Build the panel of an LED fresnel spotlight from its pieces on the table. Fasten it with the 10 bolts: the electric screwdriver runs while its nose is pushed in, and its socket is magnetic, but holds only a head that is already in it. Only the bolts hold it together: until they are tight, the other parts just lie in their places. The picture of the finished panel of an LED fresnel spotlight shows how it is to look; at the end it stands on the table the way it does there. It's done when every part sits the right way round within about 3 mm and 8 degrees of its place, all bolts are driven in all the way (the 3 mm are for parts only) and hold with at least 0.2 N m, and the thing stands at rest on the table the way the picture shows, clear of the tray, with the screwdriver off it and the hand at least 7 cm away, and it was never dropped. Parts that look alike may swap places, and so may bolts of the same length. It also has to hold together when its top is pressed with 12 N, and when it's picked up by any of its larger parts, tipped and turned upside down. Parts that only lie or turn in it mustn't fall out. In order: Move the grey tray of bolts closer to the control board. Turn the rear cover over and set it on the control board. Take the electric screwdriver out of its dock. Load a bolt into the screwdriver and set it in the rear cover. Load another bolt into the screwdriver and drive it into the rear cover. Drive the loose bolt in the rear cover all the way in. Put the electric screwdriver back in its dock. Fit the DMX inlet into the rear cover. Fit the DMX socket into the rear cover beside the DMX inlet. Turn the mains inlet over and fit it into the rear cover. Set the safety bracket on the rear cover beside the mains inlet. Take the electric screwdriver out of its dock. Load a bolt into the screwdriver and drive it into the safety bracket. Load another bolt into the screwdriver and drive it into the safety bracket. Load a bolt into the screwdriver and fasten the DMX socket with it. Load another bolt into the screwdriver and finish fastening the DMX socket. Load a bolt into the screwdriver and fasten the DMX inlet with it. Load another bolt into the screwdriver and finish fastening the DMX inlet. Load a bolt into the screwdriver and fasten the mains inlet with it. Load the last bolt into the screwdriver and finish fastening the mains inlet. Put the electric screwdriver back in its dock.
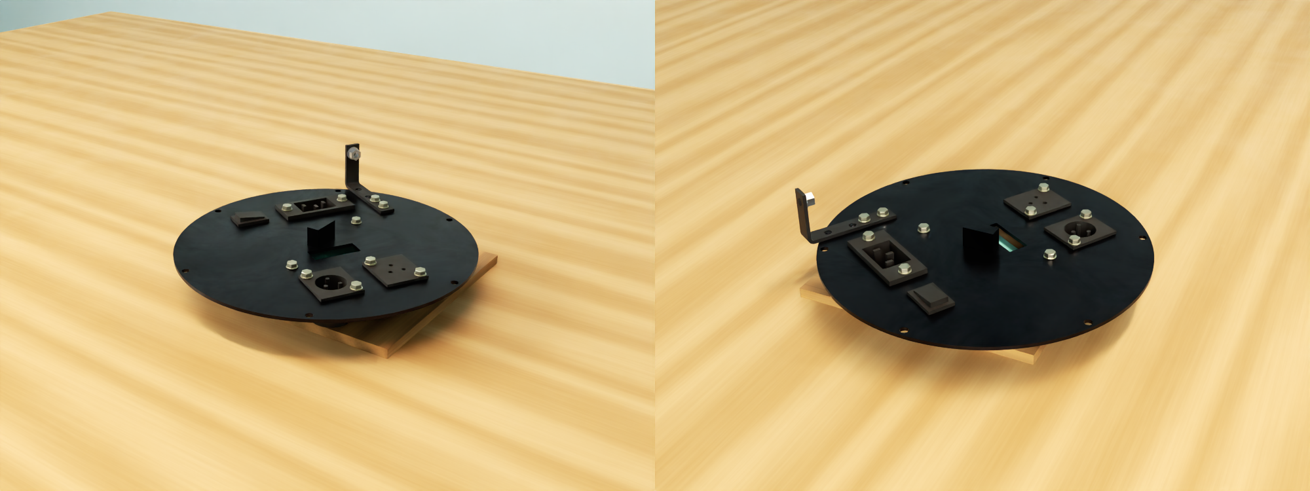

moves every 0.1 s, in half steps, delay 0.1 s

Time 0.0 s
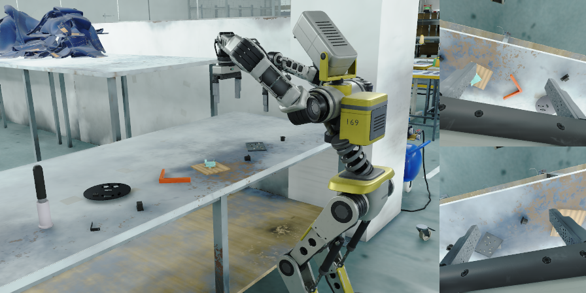C515 R559593741500600500433500425110e616565776 L507569668499600500434499425110e521523598

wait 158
B506500500
B519500500
B535500500
B547500499
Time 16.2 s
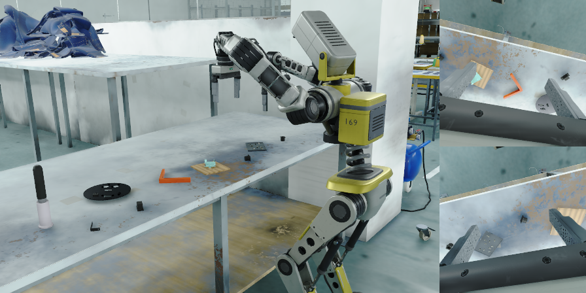C515 R557593743500600501433500425110e614565779 L505569670499600500434499425110e518523600

L498502504 B551500499
B546500499
B534500500
L502498496 B518500500
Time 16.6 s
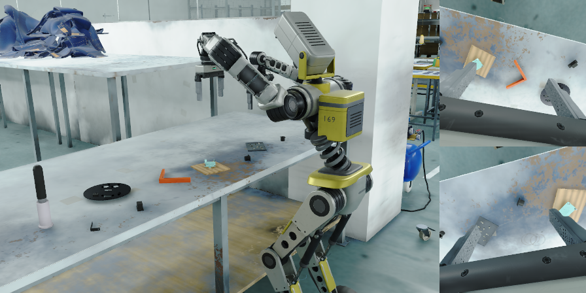C515 R540594759500600500433500426110e596565795 L487570686499600500433499425110e500523617

hold
hold
hold
hold
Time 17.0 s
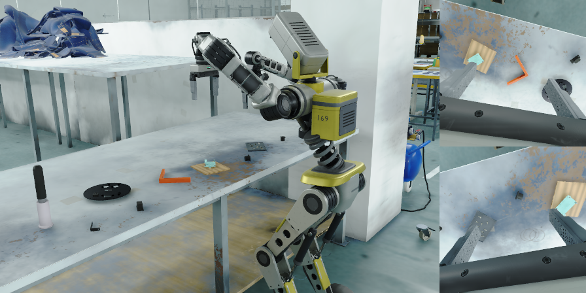C515 R538593760500600500433500426110e595565795 L486569687499600500433499425110e499523617

hold
hold
hold
hold
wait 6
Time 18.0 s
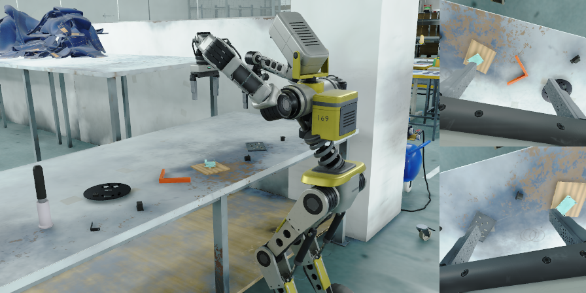C515 R538593760500600500433500426110e595565795 L485569688499600500433499425110e499523617

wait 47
R501506508500504500500e510494503
R502514518500508500500e521488507
R504526535500514500500e535484510
R506536551500520500500e545484511
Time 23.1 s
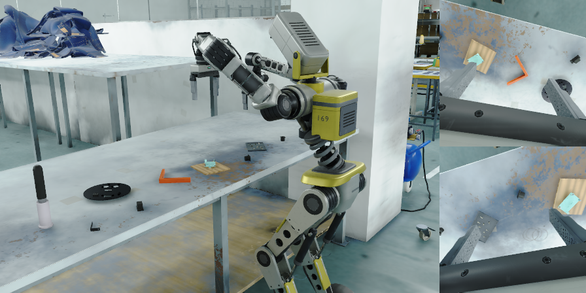C515 R539597764500600501429501430110e599563797 L485569687499600500433499425110e499523617

R508546567500526500500e549490514
R509556578500530500500
R510564584500534500500
R512566586500534500500
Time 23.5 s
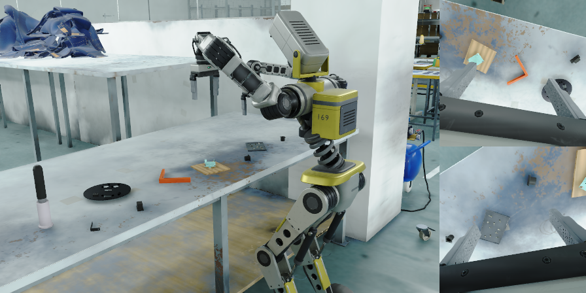C515 R541609780501600500415501447110e609565799 L485569688499600500433499425110e499522617

R510562586502534500500
R510562586502532500500
R510562584500532500500
R513562580500534500500
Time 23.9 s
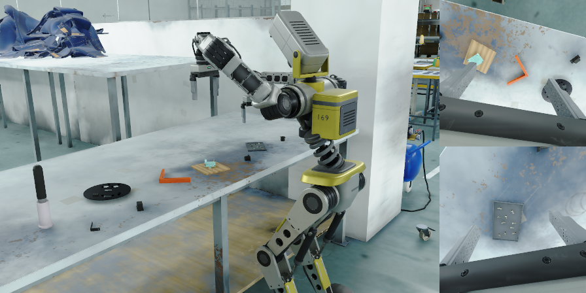C515 R543621797501600500406501467110e614570800 L485569687499600500433499425110e499522617

R513562576502532500500
R512560572502528500500
R507554557502524500500
R503548543502518500500
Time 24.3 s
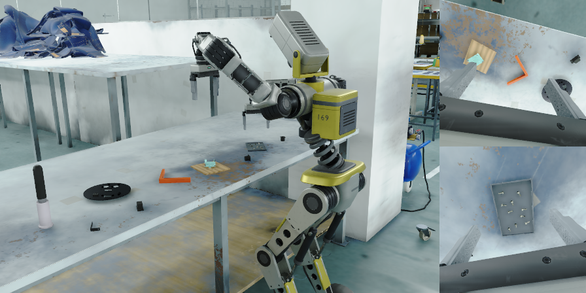C515 R546635814501600500400501492110e616576800 L485569688499600500433499425110e499522617

R501534524502510500500
R501520512
R502510504
R500504500500500500500
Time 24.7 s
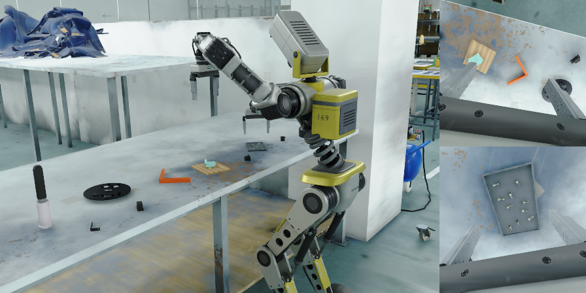C515 R546641818501600501400501496110e615578800 L485569688499600500433499425110e499522617

R500500500
hold
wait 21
R500504500
R500510500
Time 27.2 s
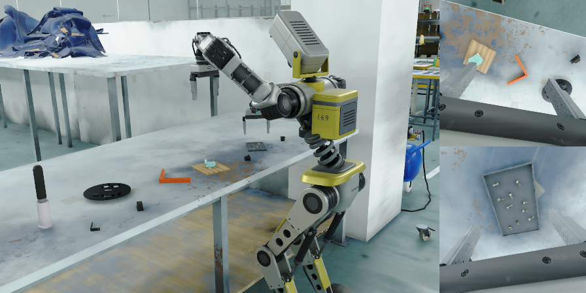C515 R546641818501600501400501496110e615579800 L485569688499600500433499425110e499522617

R498520500
R494532499500500502500
R494540497
R495544495
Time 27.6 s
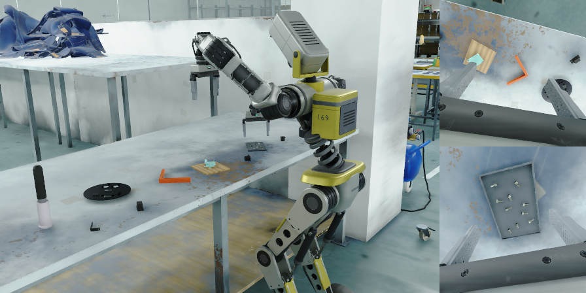C515 R545645818501600501400501496110e614580800 L485569687499600500433499425110e499522617

R496542496
R498538498
R500532500
R502526502
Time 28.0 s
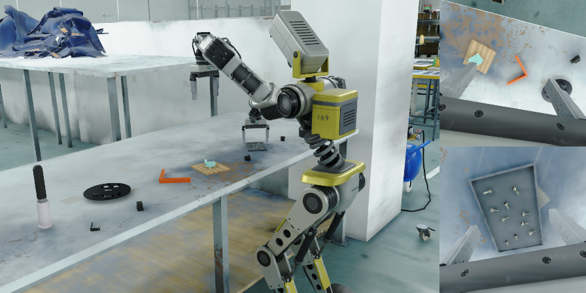C515 R544655817501600501400501496110e612585799 L485569688499600500433499425110e499522617

R502518502
R502510500
R500504500
hold
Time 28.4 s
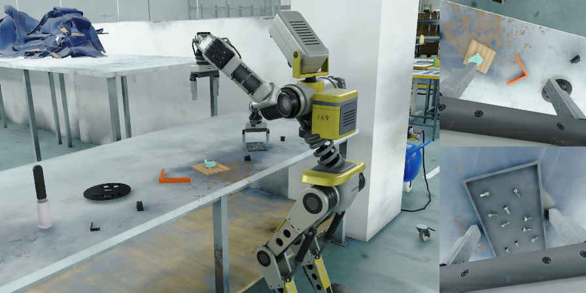C515 R545658817500600501400500496110e612586799 L485569688499600500433499425110e499522617

R500500500500500500460
R500500500500500500460
R500500500500500500460
R500500500500500500490
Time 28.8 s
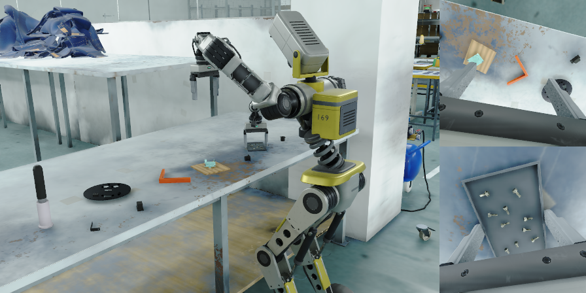C515 R545659817500600501400500496096e612586799 L485569688499600500433499425110e499522617

R500500500500500500490
R500500500500500500490
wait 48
R500496500
R500490500
R500480498500498500500
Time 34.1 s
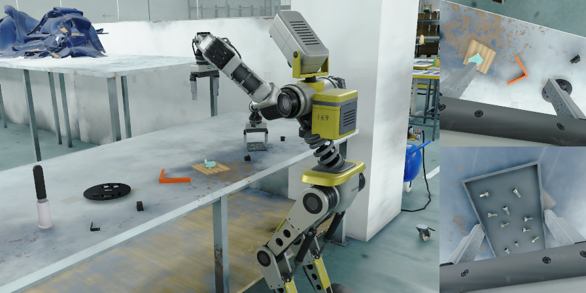C515 R545659817500600501400500496096e612586799 L485569688499600500433499425110e499522617

R499472494500494500500
R498462484500488500500
R501466474500480500500
R500474464500472502500
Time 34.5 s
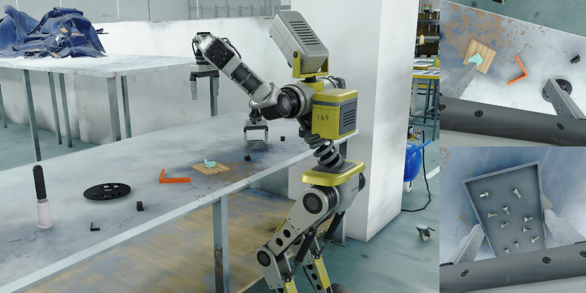C515 R545654815501600501401501489096e613584799 L485569688499600500433499425110e499522617

R502482452500464500500
R503490442500456500500
R506496436500450500500
R506502436500450500500
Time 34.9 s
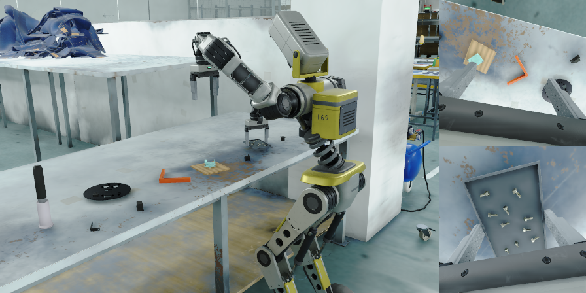C515 R545652804500600501408500460096e616583800 L485569688499600500433499425110e499522617

R501504438500454500500
R500504448500460500500
R501506458498468500500
R501508472498478500500
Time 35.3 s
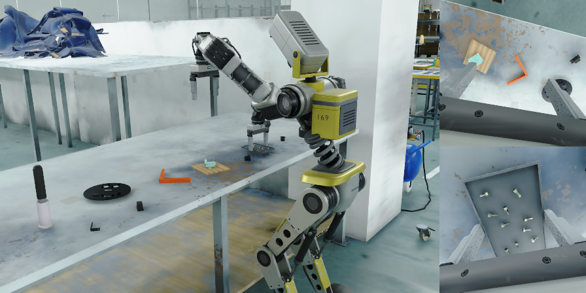C515 R546654792500600501426501432096e616584800 L485569688499600500433499425110e499522617

R502508480500486500500
R501508490500492500500
R500510496
R500508500
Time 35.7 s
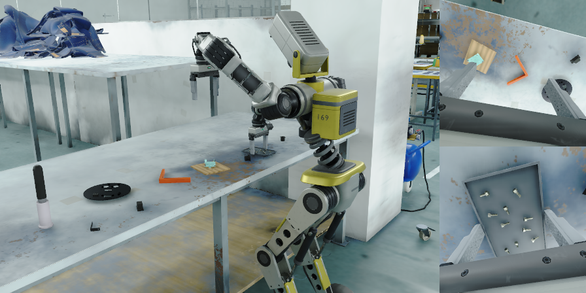C515 R546657788500600500433500425096e616585799 L485569688499600500433499425110e499522617

R500504500
R500500498
R500498498
hold
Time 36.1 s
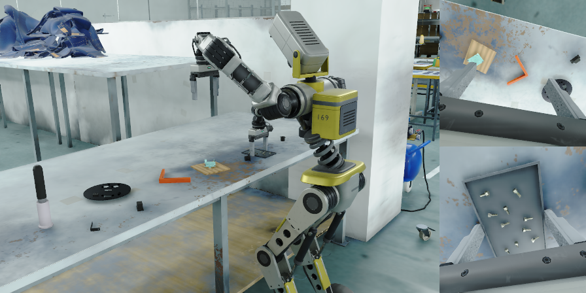C515 R546659788500600501433500426096e615586799 L485569688499600500433499425110e499522617

hold
hold
hold
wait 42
R500504498500500500514
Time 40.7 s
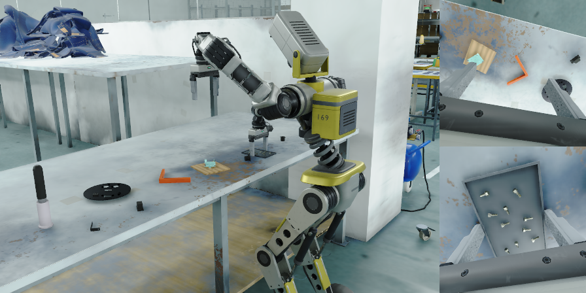C515 R546659788500600501433500426096e615586799 L485569688499600500433499425110e499522617

hold
hold
hold
R502500502
R502494502
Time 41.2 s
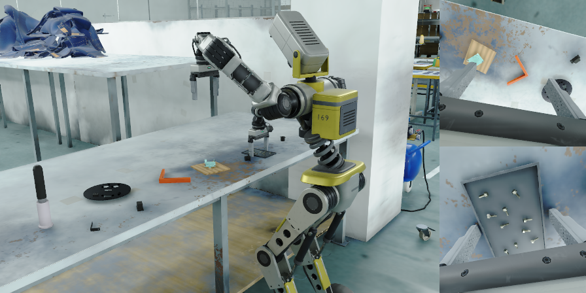C515 R546659788500600500433500426110e615587799 L485569688499600500433499425110e499522617

R502484500
R502470500
R502460502
R500456500
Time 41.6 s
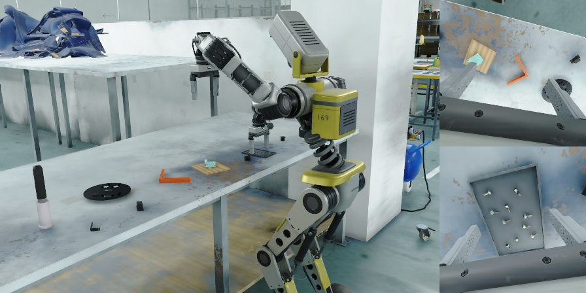C515 R547654788500600501433500426110e616585799 L485569688499600500433499425110e499522617

R498458500
R500466500
R500476500
R500488500
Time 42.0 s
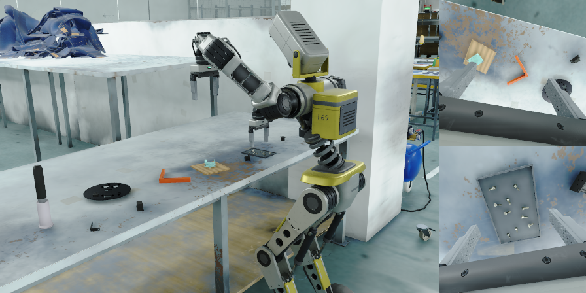C515 R547646788500600501433500426110e617581800 L485569688499600500433499425110e499522617

hold
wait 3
B500500499
R502500500 L500500502 B500500495
R510500503500502500500 L501500508500502500500 B500500489
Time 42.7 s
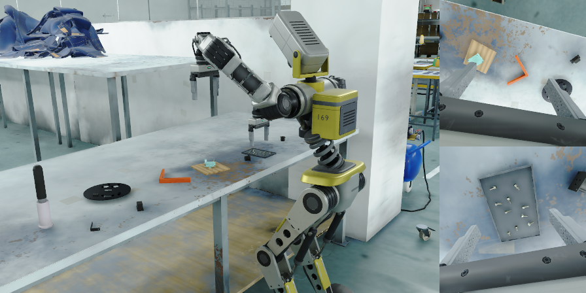C515 R547645788500600501433501426110e617581800 L485569688499600500433499426110e499522617

R517500508500504500500 L502500516500504500500 B500500482
R521500509500506500500 L503500523500506500500 B500500475
R523500509500506500500 L503500523500506500500 B500500468
R525500509500506500500 L505500523500506500500 B500500462
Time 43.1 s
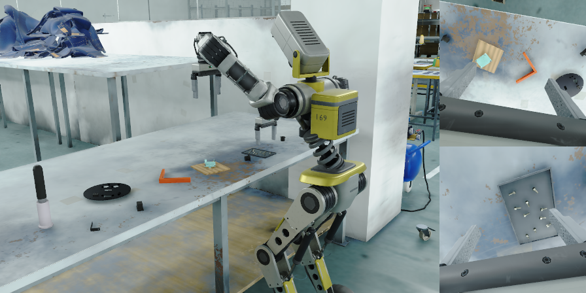C515 R560645793500600501425501434110e631581798 L487569700499600500425499434110e495520629

R523500507498506500500 L505500523500506500500 B500500456
R522500505500506500500 L506500521500506500500 B500500451
R522500505500504500500 L506500519500504500500 B500500445
R522500503500504500500 L508500517500504500500 B500500440
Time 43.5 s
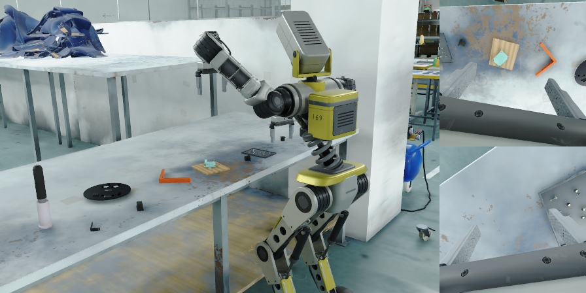C515 R579645797500600501415500447110e647580793 L493569718499600500415499447110e491519643

R522500501500504500500 L508500517500506500500 B500500436
R520500500500504500500 L508500515 B500500432
R516500500500504500500 L509500513502504500500 B500500428
R514500500500504500500 L509498511502504500500 B500500424
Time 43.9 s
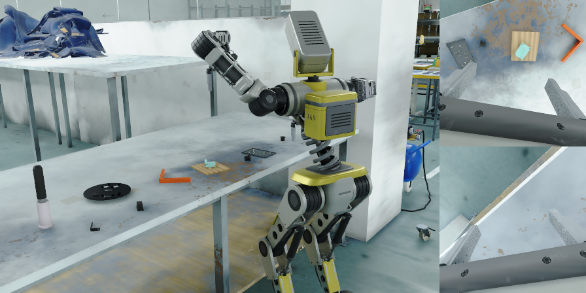C515 R608645797500600500405500468110e673580778 L505569740499600500405499468110e487518667

R514500498500504500500 L507500511500504500500 B500500422
R512500497 L507500509 B500500420
R510500497500502500500 L505500507500502500500 B500500418
R508500497 L506500503 B500500416
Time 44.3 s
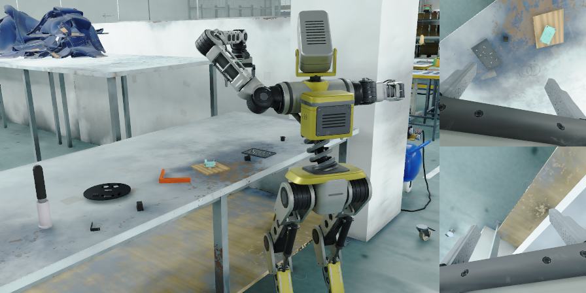C515 R643645788500600501400500497110e702580748 L528569764499600500400499498110e491517702

R506500497500502500500 L506500503 B500500416
B500500416
B500500417
B500500418
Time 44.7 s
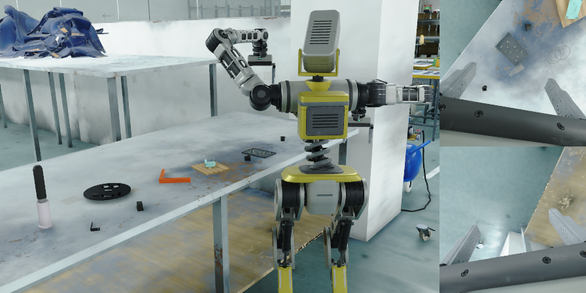C515 R671645772500600501403500524110e717580717 L553569779499600500403499523110e502517728

R498500502 L496500498 B500500420
R496500504 B500500422
R495500505498498500500 L494500499 B500500424
R495500507 L492500499500498500500 B500500427
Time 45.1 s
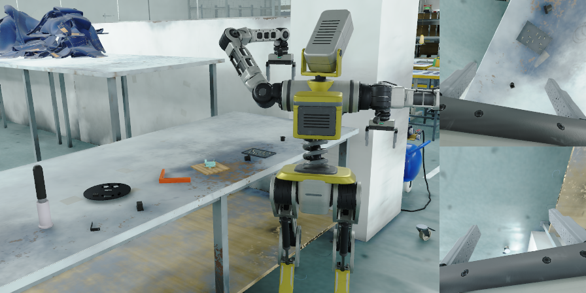C515 R691645752500600500411500546110e723580688 L578569785499600500411499546110e516517749

R493500507500498500500 L490500499 B500500431
R493500509500496500500 L488500499500496500500 B500500435
R492500513500496500500 L486500498 B500500440
R492500515500496500500 L484500500500496500500 B500500445
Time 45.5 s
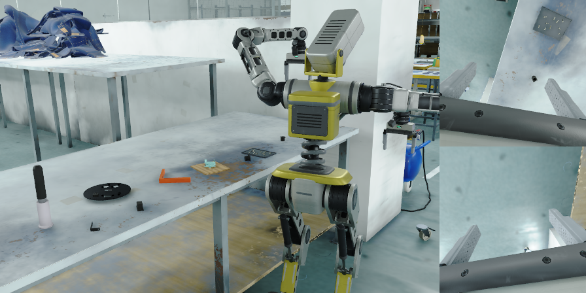C515 R703645733500600500421500561110e723580665 L598569787499600500421499561110e530518762

R490498517500496500500e500494520 L482500502500496498500 B500500450
R490498517500496500500 L482500502500496498500 B500500456
R492500519500496498500 L482500502500494500500 B500500462
R491500521500494500500 L480500502500494502500 B500500468
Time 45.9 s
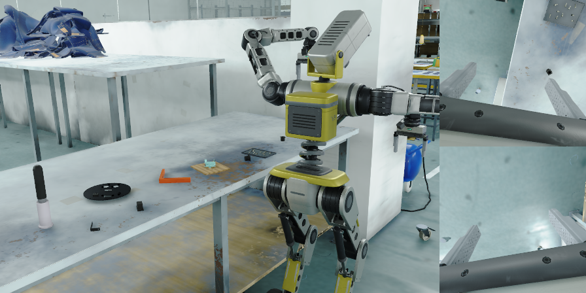C515 R707645723500600500427500568110e721580654 L608569786500600501427500568110e537520768

R491500521500494500500 L478500501500494500500 B500500474
R489500521500494500500 L478500501500494500500 B500500481
R491500523500494500500 L477500503500494500500 B500500488
R491500525500494500500 L477500503500494500500
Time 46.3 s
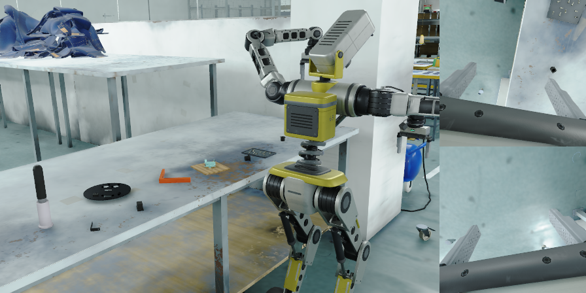C515 R709645720500600500429500570110e719580649 L611569785500600501428499570110e540521773

R491500523500494500500 L477500503500494500500 B496500499
R492500517 L482500502 B487500500
R495500509500498500500 L488500499500498500500 B476500500
R496498504 L492498497 B465500500
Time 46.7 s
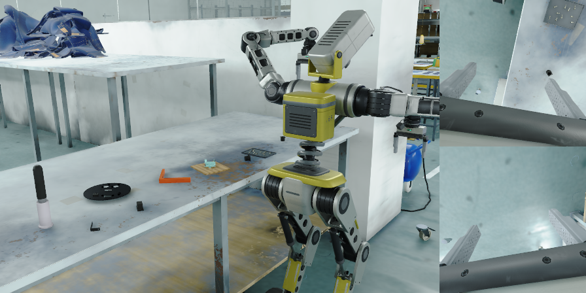C515 R705645721500600500427500568110e717580651 L605570784500600500427499568110e536522771

L496498500 B456500500
B449500500
B443500500
R500500500 B438500500
